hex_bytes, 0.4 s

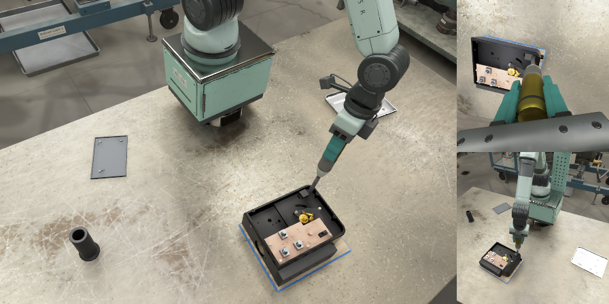R 288 596 470, -9 99 -8, 64 12 76, 33. Camera 829, 6 80 60, 100 -8 0

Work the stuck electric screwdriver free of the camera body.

7C08487FA87B8667FBFE2
